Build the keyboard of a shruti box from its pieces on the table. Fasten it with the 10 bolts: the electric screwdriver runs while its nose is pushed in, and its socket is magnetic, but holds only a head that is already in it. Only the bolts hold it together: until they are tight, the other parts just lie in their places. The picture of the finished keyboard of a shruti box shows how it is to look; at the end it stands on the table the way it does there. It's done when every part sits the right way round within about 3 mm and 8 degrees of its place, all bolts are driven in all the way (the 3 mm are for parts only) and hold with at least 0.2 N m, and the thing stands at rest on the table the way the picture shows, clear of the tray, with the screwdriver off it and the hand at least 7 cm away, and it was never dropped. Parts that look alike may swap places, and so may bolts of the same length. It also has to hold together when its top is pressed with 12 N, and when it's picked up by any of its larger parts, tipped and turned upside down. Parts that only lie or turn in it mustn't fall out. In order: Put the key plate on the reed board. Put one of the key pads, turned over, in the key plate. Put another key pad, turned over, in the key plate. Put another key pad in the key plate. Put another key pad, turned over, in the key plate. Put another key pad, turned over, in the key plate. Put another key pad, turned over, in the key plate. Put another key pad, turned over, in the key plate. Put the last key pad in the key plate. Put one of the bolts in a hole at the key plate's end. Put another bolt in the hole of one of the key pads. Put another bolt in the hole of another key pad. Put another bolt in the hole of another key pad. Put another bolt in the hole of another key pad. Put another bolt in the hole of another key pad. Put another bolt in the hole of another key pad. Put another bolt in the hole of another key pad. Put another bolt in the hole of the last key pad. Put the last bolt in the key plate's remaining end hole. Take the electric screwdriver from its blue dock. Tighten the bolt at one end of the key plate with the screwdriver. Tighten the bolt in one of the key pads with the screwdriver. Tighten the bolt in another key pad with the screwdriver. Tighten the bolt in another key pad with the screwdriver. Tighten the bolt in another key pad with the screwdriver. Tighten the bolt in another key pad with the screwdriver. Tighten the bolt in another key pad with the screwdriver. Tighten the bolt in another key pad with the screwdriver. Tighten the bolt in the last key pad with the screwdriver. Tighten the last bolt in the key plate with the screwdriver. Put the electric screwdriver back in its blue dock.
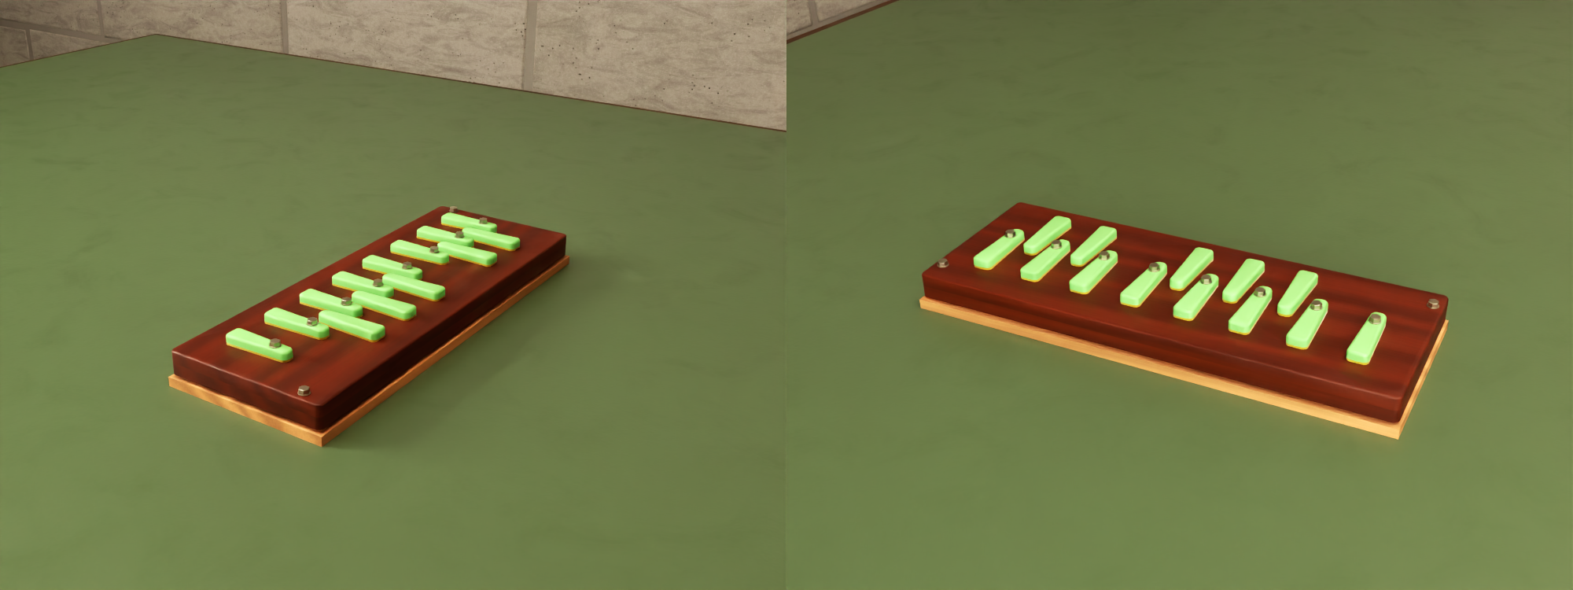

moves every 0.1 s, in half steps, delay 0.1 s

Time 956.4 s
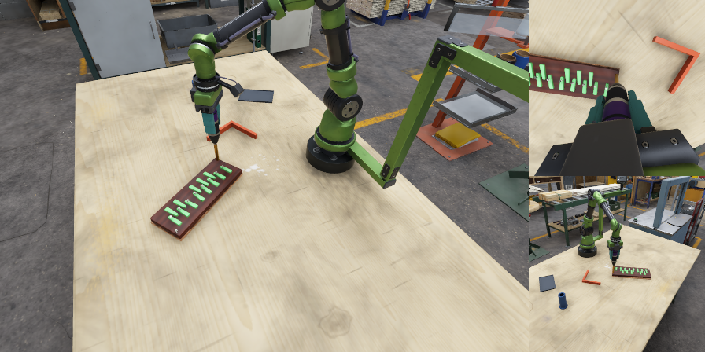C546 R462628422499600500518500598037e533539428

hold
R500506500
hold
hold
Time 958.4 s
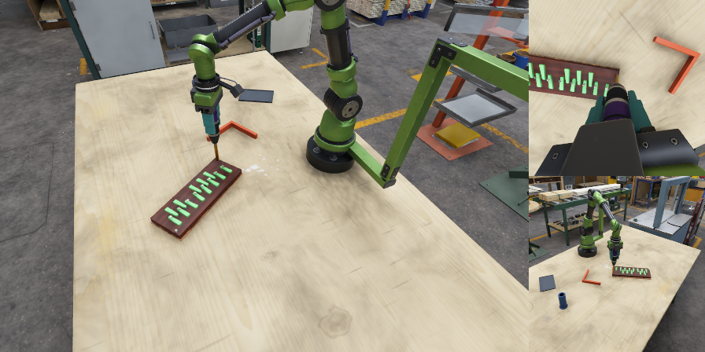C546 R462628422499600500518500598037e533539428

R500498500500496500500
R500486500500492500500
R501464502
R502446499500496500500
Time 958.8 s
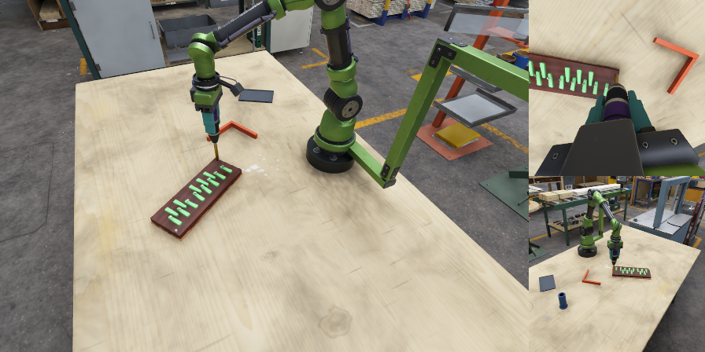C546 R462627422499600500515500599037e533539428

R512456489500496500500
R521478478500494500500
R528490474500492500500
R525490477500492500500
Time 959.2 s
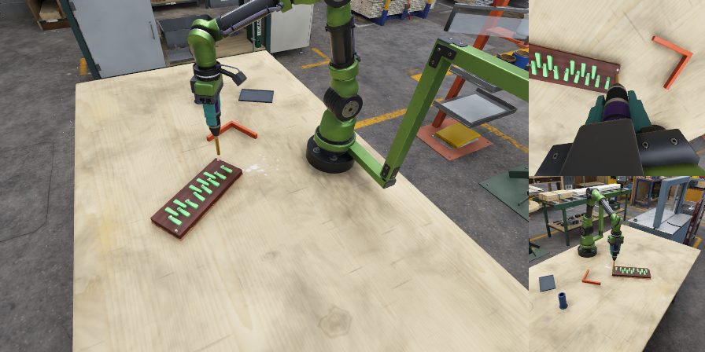C546 R464620420499600500512500599037e538537429

R515492487
hold
hold
hold
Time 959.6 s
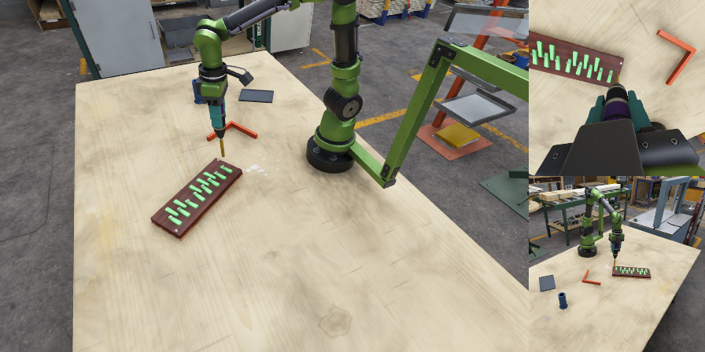C546 R468618417499600500508500600037e541536430

hold
hold
hold
hold
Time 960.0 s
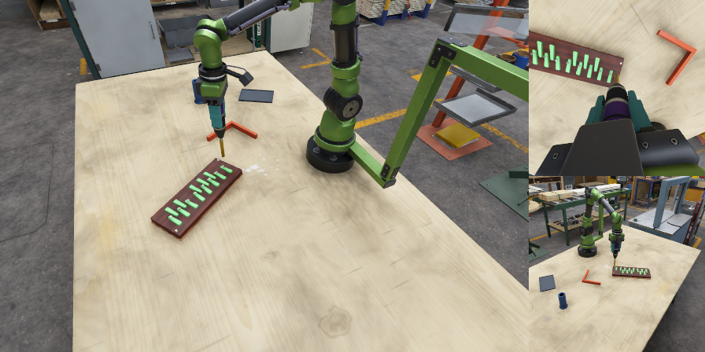C546 R468618417499600500508500600037e541536430

hold
hold
hold
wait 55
R500504493
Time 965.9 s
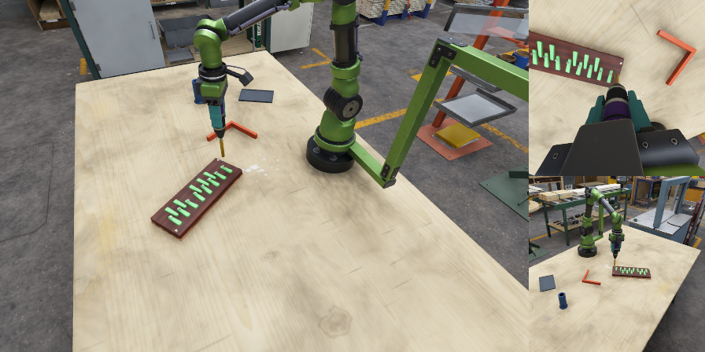C546 R467618417499600500508500600037e541537430

R499510486
R501514477
R501516477
R500514483
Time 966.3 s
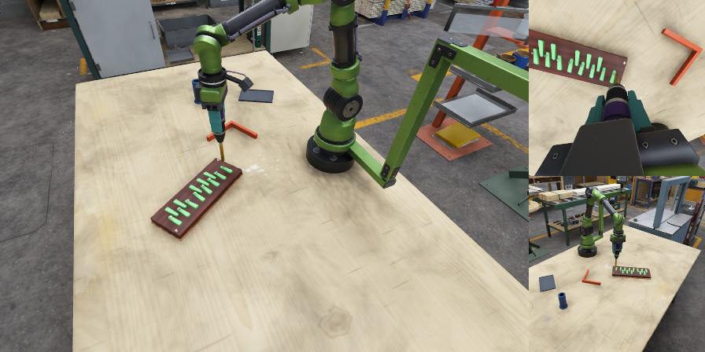C546 R467622413499600500508500600037e539537429

R500508490
hold
R499500498
hold
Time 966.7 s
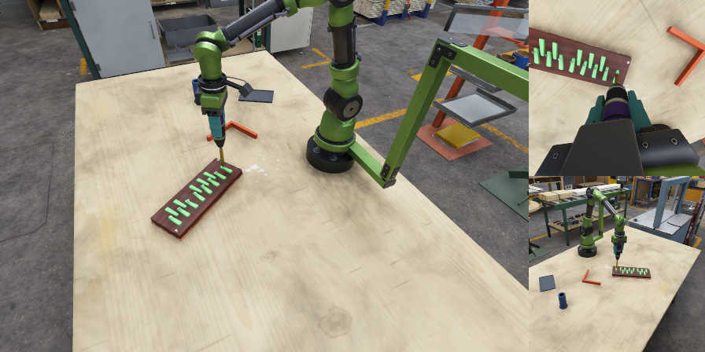C546 R468623412500600500508500600037e538537428

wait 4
R501498502
R501500502
R500502500
R500502500
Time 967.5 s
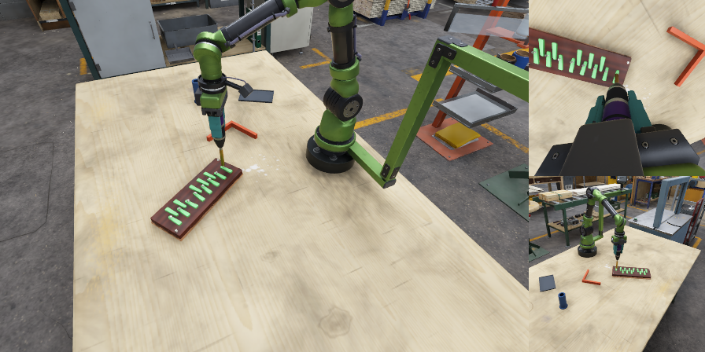C546 R467623412499600500508500600037e538537428

R500502500
R500502500
hold
hold
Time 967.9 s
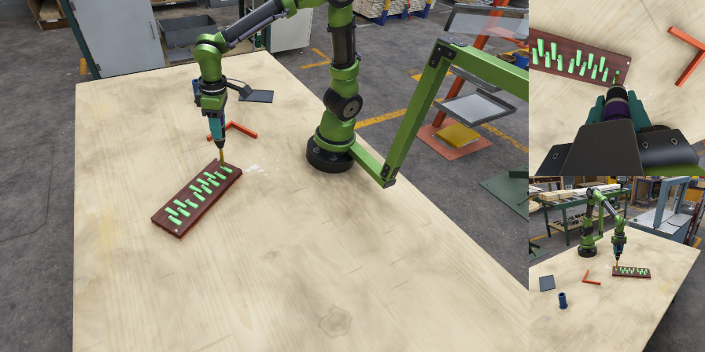C546 R467624412499600500508500600037e538537428

hold
hold
hold
hold
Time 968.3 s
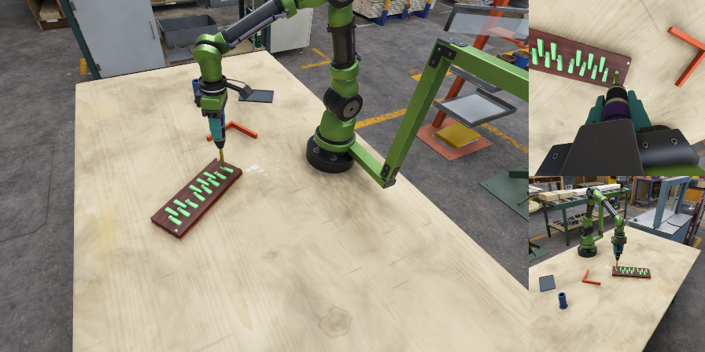C546 R467624412499600500508500600037e538537428

hold
R500498503
hold
R500500503
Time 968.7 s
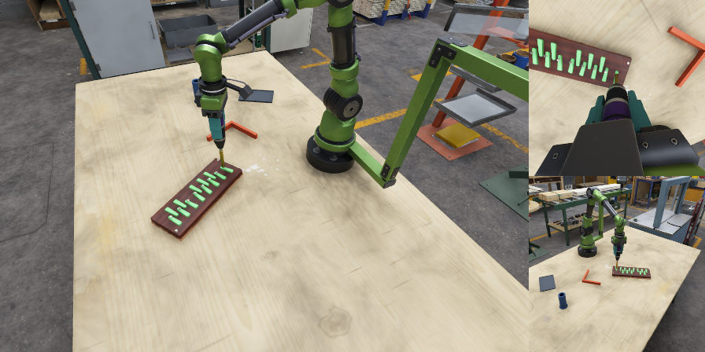C546 R467624412499600500508500600037e538537428

hold
R500500500
hold
hold
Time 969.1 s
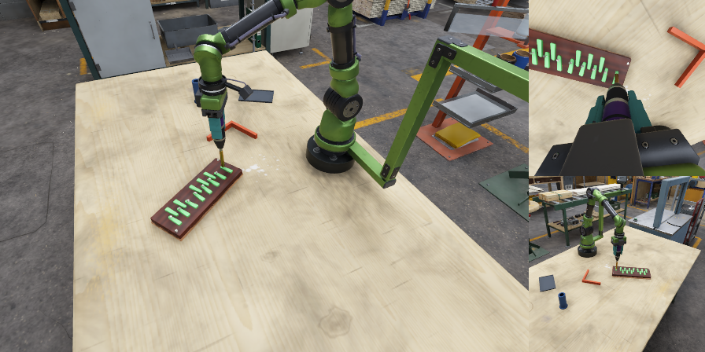C546 R467625412499600500508500600037e538537428

hold
hold
hold
hold
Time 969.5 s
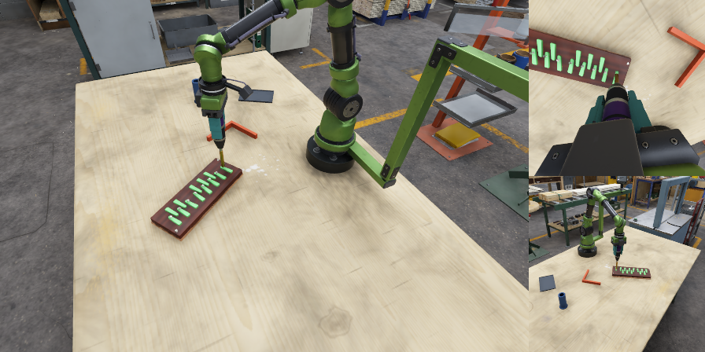C546 R467625412499600500508500600037e538537428

hold
hold
hold
hold
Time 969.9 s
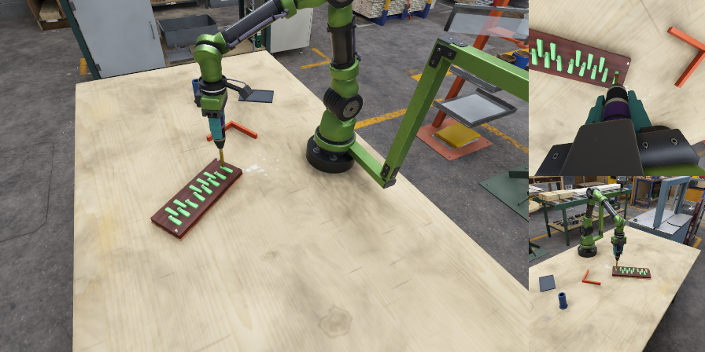C546 R467625412499600500508500600037e538537428

R500502500
R500504500
hold
hold
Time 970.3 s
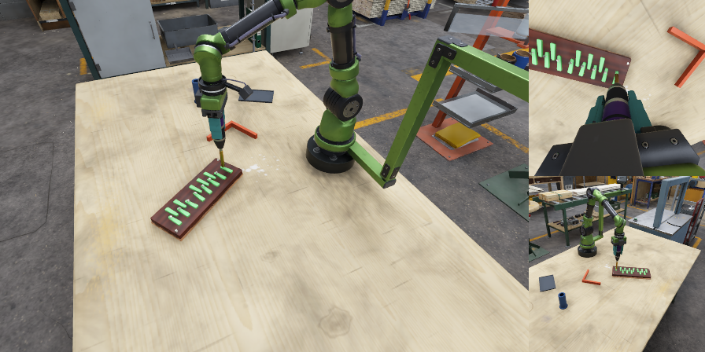C546 R467625412499600500508500600037e538537428

R500504500
hold
hold
R501504502
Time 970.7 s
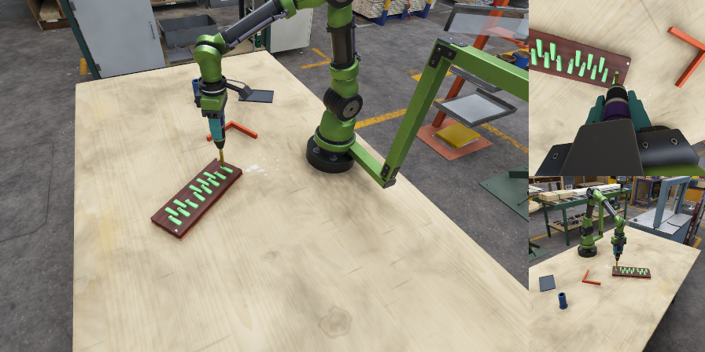C546 R467625412500600500508500600037e538537428

hold
hold
R500504500
hold
